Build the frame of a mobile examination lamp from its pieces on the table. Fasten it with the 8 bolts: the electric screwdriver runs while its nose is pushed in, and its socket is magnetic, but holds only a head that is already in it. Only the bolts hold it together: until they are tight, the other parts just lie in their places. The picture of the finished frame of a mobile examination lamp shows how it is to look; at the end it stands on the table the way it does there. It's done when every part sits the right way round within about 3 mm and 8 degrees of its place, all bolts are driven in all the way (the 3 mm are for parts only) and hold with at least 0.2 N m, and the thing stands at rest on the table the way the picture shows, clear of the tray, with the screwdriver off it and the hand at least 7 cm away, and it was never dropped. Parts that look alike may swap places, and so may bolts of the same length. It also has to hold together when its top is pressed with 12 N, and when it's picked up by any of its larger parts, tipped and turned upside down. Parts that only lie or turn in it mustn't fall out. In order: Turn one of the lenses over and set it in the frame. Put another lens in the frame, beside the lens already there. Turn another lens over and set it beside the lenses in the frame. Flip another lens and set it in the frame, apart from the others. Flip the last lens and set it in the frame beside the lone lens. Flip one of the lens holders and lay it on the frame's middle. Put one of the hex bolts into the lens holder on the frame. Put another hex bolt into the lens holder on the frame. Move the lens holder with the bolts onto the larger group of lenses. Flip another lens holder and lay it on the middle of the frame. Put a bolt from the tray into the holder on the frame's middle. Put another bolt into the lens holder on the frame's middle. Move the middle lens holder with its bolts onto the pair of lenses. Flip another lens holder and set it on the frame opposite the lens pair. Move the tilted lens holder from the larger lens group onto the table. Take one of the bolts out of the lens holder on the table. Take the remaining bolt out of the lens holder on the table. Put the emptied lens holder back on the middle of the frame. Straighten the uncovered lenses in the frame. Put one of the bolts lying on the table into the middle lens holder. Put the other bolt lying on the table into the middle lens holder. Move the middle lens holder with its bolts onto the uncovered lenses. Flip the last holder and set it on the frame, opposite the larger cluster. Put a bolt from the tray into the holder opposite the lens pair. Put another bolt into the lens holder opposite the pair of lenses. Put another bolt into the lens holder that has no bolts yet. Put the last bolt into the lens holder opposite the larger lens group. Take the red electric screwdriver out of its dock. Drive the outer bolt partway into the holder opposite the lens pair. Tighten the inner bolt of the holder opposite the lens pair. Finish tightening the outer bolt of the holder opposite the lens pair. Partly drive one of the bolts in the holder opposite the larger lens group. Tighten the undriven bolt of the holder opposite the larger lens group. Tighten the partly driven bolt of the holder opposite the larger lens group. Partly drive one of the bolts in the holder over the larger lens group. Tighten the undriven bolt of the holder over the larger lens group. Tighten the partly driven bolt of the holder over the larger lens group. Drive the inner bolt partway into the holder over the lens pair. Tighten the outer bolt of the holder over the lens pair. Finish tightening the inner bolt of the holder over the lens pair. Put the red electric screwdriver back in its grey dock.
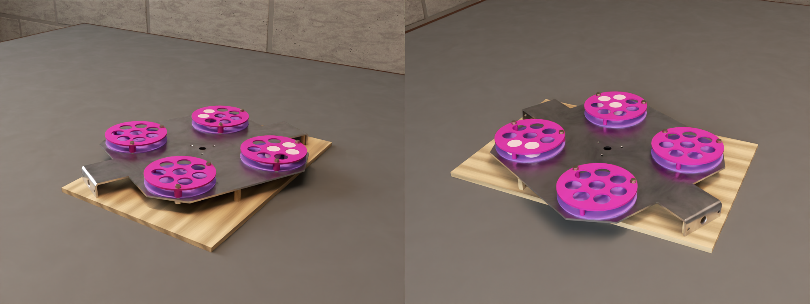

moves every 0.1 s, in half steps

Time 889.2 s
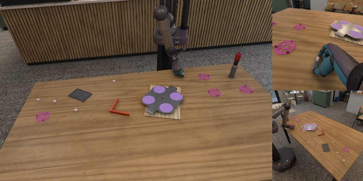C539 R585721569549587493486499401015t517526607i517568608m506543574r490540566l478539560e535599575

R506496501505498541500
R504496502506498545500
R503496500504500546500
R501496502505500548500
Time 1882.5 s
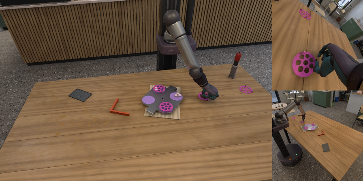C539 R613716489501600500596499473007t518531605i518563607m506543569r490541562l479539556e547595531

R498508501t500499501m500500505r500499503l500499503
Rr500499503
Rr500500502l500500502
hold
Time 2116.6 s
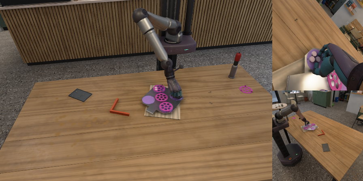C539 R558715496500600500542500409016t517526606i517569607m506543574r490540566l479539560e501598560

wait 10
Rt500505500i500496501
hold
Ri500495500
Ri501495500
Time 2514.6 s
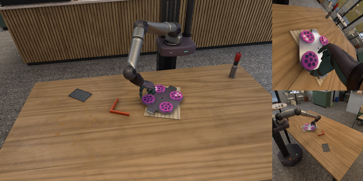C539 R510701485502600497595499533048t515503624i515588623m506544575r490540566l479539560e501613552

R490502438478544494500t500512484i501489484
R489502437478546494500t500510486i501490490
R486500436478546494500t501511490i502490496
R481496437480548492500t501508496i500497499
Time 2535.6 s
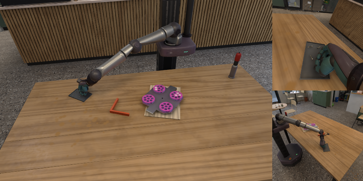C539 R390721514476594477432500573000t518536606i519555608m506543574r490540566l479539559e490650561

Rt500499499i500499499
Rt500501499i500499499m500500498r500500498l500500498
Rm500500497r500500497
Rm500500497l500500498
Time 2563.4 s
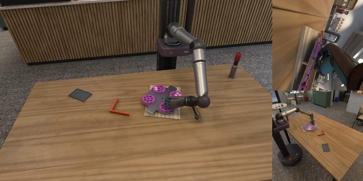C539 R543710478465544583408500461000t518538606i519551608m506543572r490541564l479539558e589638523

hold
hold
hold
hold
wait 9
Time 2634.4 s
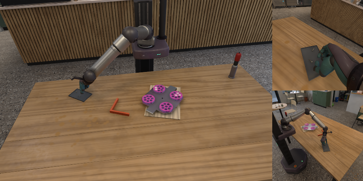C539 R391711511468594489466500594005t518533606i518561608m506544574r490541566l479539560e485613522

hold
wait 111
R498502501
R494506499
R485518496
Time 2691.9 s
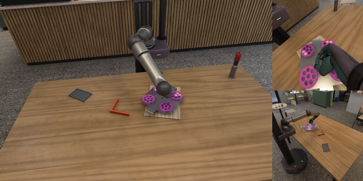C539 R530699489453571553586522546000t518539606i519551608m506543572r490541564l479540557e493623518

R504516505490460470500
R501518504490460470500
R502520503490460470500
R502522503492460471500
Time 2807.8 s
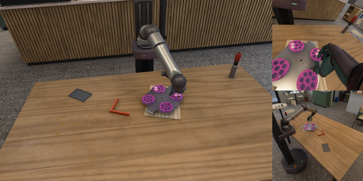C539 R549696483473594521560500580007t518531607i518563609m507543574r490540566l478540559e517610520

Rt500486514i499518516m498505522r499498513l501498506
Rt500471517i501533516m498527543r498510539l501500527
Rt499465511i502531508m499552543r497547553l497524546
Rt499473503i502520500m500551526r498564538l492559537
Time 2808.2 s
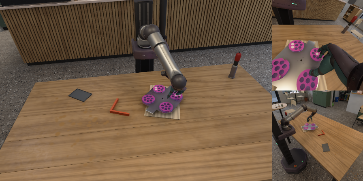C539 R549696483473594521560500580066t517502625i519596626m505570619r488553610l479542591e517610520

Rt498486498i503509498m499534507r500545514l493561513
Ri502504499m499516500r501520499l497534496
Rr500510498l500513494
hold
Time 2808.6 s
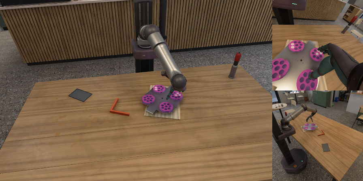C539 R549696483473594521560500580096t515489623i521604625m504605626r488604622l472602604e517610520

Rl500504498
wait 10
R500498503
R505498506496500501500
R512496513491500501500
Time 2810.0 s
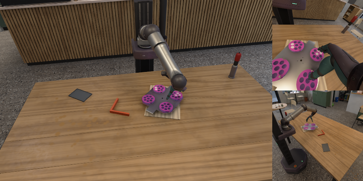C539 R550696483473594520560501580096t515488623i521604625m504606625r488606622l472604602e517610520

R526494526484498505500
R540490535477498506500
R556488546469498508500
R567486555463498510500
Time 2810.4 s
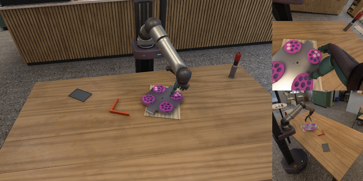C539 R556695487469595508559513580096t515488623i521604625m504606625r488606622l472604602e519601524

R575486562457496509500
R577486565455496506500
R578486567454494504500
R578486567453492500500
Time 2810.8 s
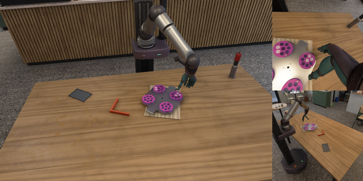C539 R569693496465592484556535575096t515488623i521604625m504606625r488606622l472604602e525587534

R576486568453490497500
R576488568455488493500
R576488568456488490500
R578488567457486484500
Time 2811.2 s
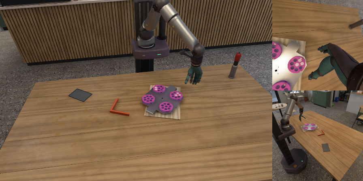C539 R581691505469586460553551568096t515488623i521604625m504606625r488606622l472604602e532577546

R578488567457484482500
R576488568460482479500
R574488568461482477500
R571488567464480474500
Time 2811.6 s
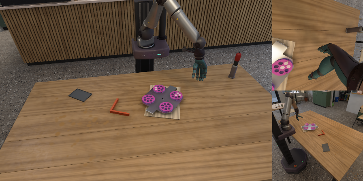C539 R593689513480578441553559561096t515488623i521604625m504606625r488606622l472604602e537570557

R571488564464478471500
R570490563468476469500
R570490563471474467500
R567490562475474466500
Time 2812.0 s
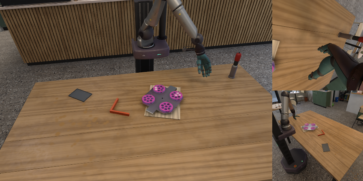C539 R607687523502566425556561556096t515488623i521604625m504606625r488606622l472604602e541566568

R565490559480474465500
R564488557481472464500
R563490556484472465500
R562490554486470463500e537506547
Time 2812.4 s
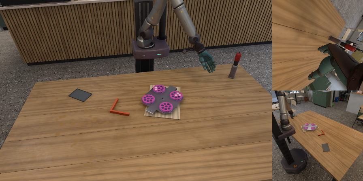C539 R618685532525556421558556559096t515488623i521604625m504606625r488606622l472604602e548565579

R560490553490470463500
R558490547492470461500
R557490545495468462500
R559492544497468462500
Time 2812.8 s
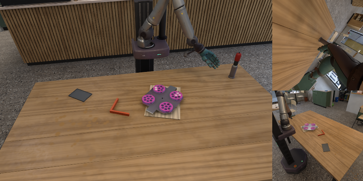C539 R629683540548545425559547566096t515488623i521604625m504606625r488606622l472604602e552567582

R558492547501466464500
R559492544504466465500
R558490542504466465500e530530463
R557490541507466465500
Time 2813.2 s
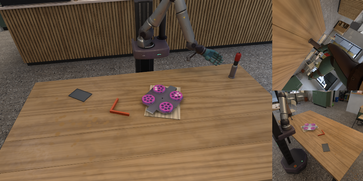C539 R639682547568535436554535577096t515488623i521604625m504606625r488606622l472604602e556571576

R555492542510466466500
R554492540511464467500
R554492540514464468500
R554492537515464469500
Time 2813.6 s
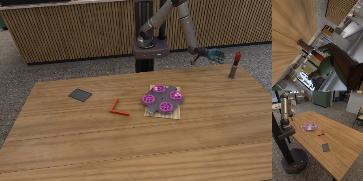C539 R649680553584525452543522588096t515488623i521604625m504606625r488606622l472604602e560577570

R554492537516464471500
R549494534517466473500
R542494531515470477500
R533496525513476481500
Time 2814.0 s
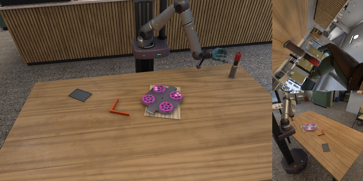C539 R656679559593517468530510595096t515488623i521604625m504606625r488606622l472604602e565585562

R525496521508482484500
R516496515505488489500
R509496509503492493500
hold
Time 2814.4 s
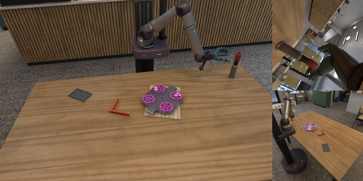C539 R660679562597511477522504597096t515488623i521604625m504606625r488606622l472604602e567589560

hold
hold
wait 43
Rt500502501i500499500m500498500r500498500l500499501
R503500500i501500500
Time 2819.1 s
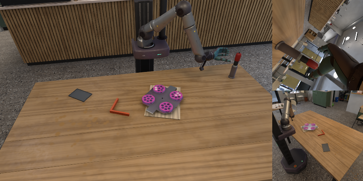C539 R660679562597511478522504597096t515489623i521601626m504605625r488605622l472603603e567589559

R512504499t500503501i500501500m500499500r500499500
R528510494t500506501i500498500m500495500r500496500l500498501
R547516490t500506501i500496500m500494500r500494500l500497502
R564518486t500505500i500495500r500496500l500493503
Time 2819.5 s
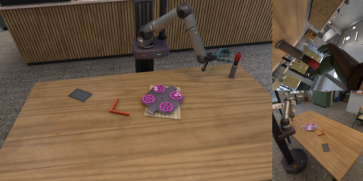C539 R665681560597511478522504597088t515496625i521598626m504599625r488600622l472600604e569592559

R574516483t500505500i500496500m500494500r500495500l500494503
R579512483i500496500r500496500l500494503
R580506484501500502500t500505500i500495500m500494500r500495500l500494502
R571502486t500511500i500489500m500489500r500489500l500491502
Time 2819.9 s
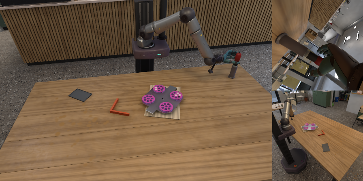C539 R676683558597511478522504598078t515500625i521593626m504594625r488595622l472593608e574599559

R561498488t500504500i500499500m500499500r500494500l500498501
R547496490t500512500i500495500m500497500r500494500l500498501
R537496493t501523498i500489499m500494499r500495500l501497500
R531498495
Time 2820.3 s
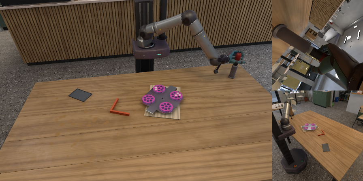C539 R685683556597512478522504598054t516516625i521583626m504586625r488586622l472587610e577603559

R526498496t502526494i500483498m500487499r500492500l500493500
R522498496t501516495i500487498m500487499r500489500l500489500
R518498497t501517494i500486497m500487498r500488500l500488500
Rt500513496i499488498m500489499r500489500l500490500
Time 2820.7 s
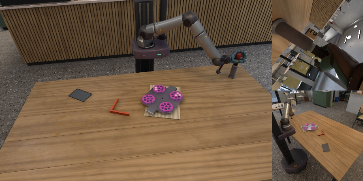C539 R689683555597512478522504598011t517542618i521565623m504571624r488574622l473575609e579606559

Ri499491498m500492499l500494500
Rt500506498i500493499m501493499
Rt500502500m500495500r500497500l500497500
Rt499495503i500499501m500498501
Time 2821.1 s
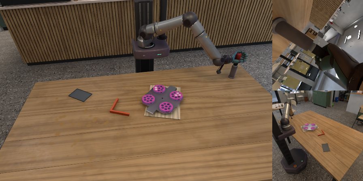C539 R690683555597512478522504598000t517548618i521558623m504560623r488566622l473568609e579606559

Rt498481507i500506503m500504503
Rm500504502
Rt499487504
hold
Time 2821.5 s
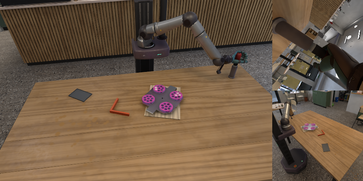C539 R690683555597512478522504598018t515531624i521564626m504564625r488565622l472567609e579606559

hold
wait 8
Rt502503499i500495498m500498499
Rt508513496i500476480m501485489r500491495l501497499
Rt511520491i499474458m501475469r501478480l504483491
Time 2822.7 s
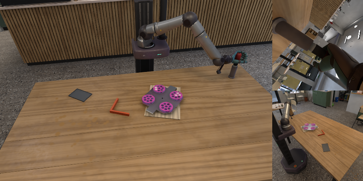C539 R690683555597512478522504598000t520536622i520546612m505553617r488558618l473564608e579606559

Rt515527484i501488449m501479451r503471454l506471473
Rt512526482i500498462m500493454r502484450l505475454
Rt508518485i500503480m500501474r500497466l500490460
Rt503510491i500504485m500502488r500502486l499502474
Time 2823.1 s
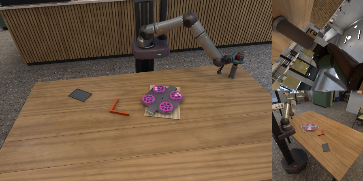C539 R690683554597511478522504598000t534557608i521538576m505536575r490533572l478534570e579607559

Rt501505496i500506487m500504489r500503488
Rt498507496i500506485m500505489r500505488l500506483
Rt499505497i500508485m500506488r499506486l500508483
Rt500505497i500509485m500507487r499507486l501508483
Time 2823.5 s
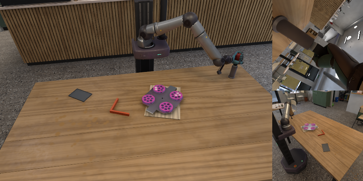C539 R690683554597511478521504598000t534560605i521537575m505534573r491532569l477532566e579607559

Rt500503498i500510484m500508486r499508485
Ri500510483m500509486r499509485l502509483
R495496506m500510486r499510485l502509483
R495490506m500510486r499510485l502509483
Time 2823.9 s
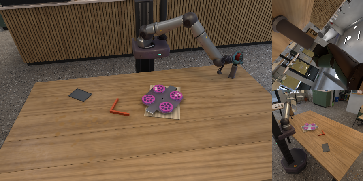C539 R690683554597511478521504598000t535560605i520536574m505534572r491531568l478531566e579607559

R495482506i500510483r499510484l502509482
R495468506i499510483m500510486
R496454505i499510483m500510486r499510484
R498440504i499511483m500510486l502510482
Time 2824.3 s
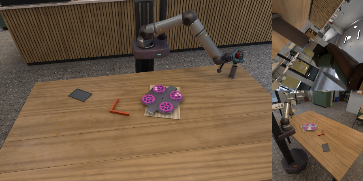C539 R690679555597511478521504598000t535560605i520535573m506533572r491530567l478531565e578604560

R501430502i499511483r499510484l502510481
R498418501i499511483
R498410501i499511483l502510481
R497406502i499511483
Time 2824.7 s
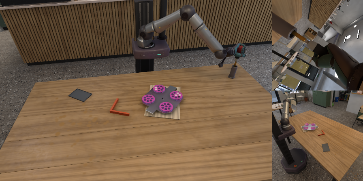C539 R690666554597511478522504598000t535560605i520535572m506533571r491530567l479530564e575596562

R497410502500500500500
R497426502
R497446500t500503498
R498468501l502510481
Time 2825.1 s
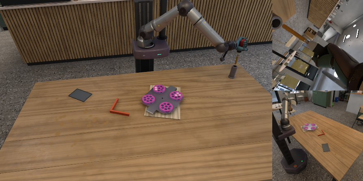C539 R690655554597511478522504598000t535560605i520534572m506533571r491530567l479530564e571590565

R498482501
Rt499503499
Ri498512483m500511488
Rl503511481
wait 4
Rm499511488l501511482
Ri499512484r499511485
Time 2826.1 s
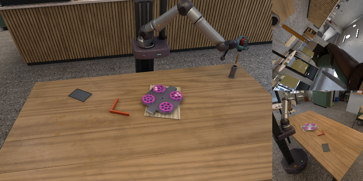C539 R690654554597511478522504598000t535559605i519534572m505533571r491530567l480530564e571589565

Rl501510482
Rl500510482
hold
hold
hold
Rl500510483
hold
Rm500511489
hold
hold
hold
Rl500510484
Rm500511488
Rl499510484
hold
hold
hold
hold
Rr500511485
Ri499512484
hold
hold
hold
Rl500510485
Rr499511485
hold
hold
hold
hold
hold
hold
hold
hold
Rm501511488
hold
hold
Rm500511488l501510485
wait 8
Rm499511488
hold
hold
Rm500511488
hold
hold
Rr499510485
hold
hold
hold
Rl500510484
hold
hold
hold
Ri499512485
hold
hold
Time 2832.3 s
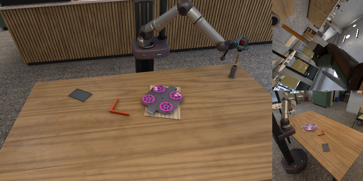C539 R690654554597511478522504598000t535560605i519535573m505533572r491530567l478530563e571589565

Ri499512484
hold
Rl501510484
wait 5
Rm501511488
hold
R492498499
R485498493500502500500
R473498483500504500500m500511488
R457500472501506502500
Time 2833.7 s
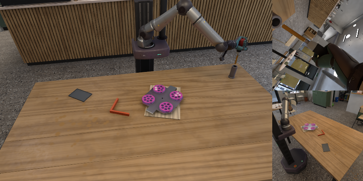C539 R688654553597510477523503597000t535560605i519535573m506533572r491530567l478530563e570588565

R439502457500506503500
R419504443500508503500
R405506430498510501500
R396508425500512503500
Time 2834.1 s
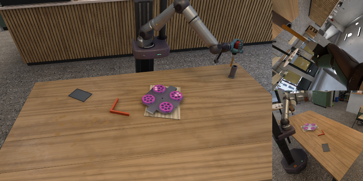C539 R676655543595511472527504596000t535560605i519535573m506533572r491530567l478530563e565584562

R391508421500512503500
R390506419500512503500m499511487
R390506419500512503500
R389504418500512503500
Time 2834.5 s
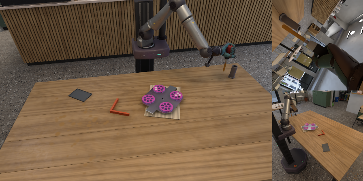C539 R661657532594512467533504594000t535560605i519535573m505533571r491530567l478530563e557580559

R389506418500512503500
R387506419501512502500
R387506419500514500500e464490481
R388506421501514502500m500511488
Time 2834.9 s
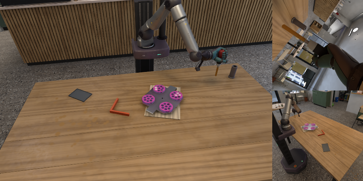C539 R641658517591512460540505592000t535560605i519535573m505533571r491530567l478530563e550578555

R390506419500514503500
R393506420500512503500i500511483
R393506420500512503500
R390508419500512503500
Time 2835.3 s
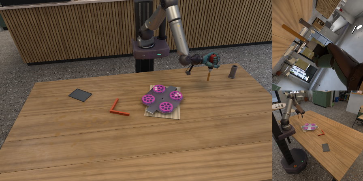C539 R626660506588513454545505589000t535560605i520534573m505533571r491530567l478530563e545578552

R390506419500512503500
R389506418500512503500
R389506418498512501500
R389508418498514501500
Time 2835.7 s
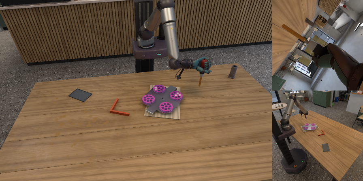C539 R607661491584513448552506585000t535560605i520534572m505533571r491530567l478529563e539579547

R390508419501514502500
R390510419501514502500m500511487
R390508419501512502500
R389510418500512503500
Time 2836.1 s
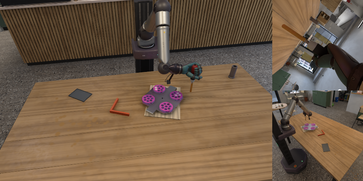C539 R589663478580514442558506581000t535560605i520534572m505533571r491530567l479529563e533582541

R389506418500512503500l500510485
R390506419498514501500
R391506421498514501500
R391508421500512503500
